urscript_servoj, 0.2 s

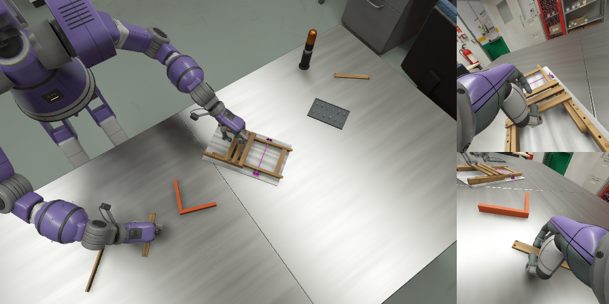R joints 60 13 -50 66 66 -55 -19, 500 47 -4, -26 20 -94, 62 78 -1, 6, tips 17 32 106, 18 62 107, 6 45 66, -10 42 58. L joints -3 38 19 107 19 -40 44, 417 461 49, 32 -6 -94, -80 -54 -24, 15, tips 17 -25 106, 17 -68 107, 6 -44 74, -10 -40 66. Torso joints 454. Base. Camera 896 149 1100, -39 23 -89, 55 83 -3
servoj([1.0527, 0.2235, -0.8677, 1.1515, 1.1479, -0.9604, -0.3369]) # right
rq_move(239) # right
set_thumb([0.017, 0.032, 0.106]) # right
set_index([0.018, 0.062, 0.107]) # right
set_middle([0.006, 0.045, 0.066]) # right
set_ring([-0.010, 0.042, 0.058]) # right
servoj([-0.0494, 0.6640, 0.3234, 1.8708, 0.3383, -0.6931, 0.7767]) # left
rq_move(214) # left
set_thumb([0.017, -0.025, 0.106]) # left
set_index([0.017, -0.068, 0.107]) # left
set_middle([0.006, -0.044, 0.074]) # left
set_ring([-0.010, -0.040, 0.066]) # left
set_torso([0.454])
set_base([0.000, 0.000, 0.0000])

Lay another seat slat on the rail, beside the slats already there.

servoj([1.0521, 0.2385, -0.8665, 1.1947, 1.1373, -0.9767, -0.3040]) # right
rq_move(255) # right
set_thumb([0.017, 0.039, 0.102]) # right
set_index([0.019, 0.054, 0.104]) # right
set_middle([0.006, 0.045, 0.064]) # right
set_ring([-0.010, 0.043, 0.058]) # right
servoj([-0.0527, 0.6748, 0.3300, 1.8910, 0.3571, -0.7183, 0.7830]) # left
set_index([0.018, -0.068, 0.107]) # left
set_ring([-0.010, -0.041, 0.066]) # left
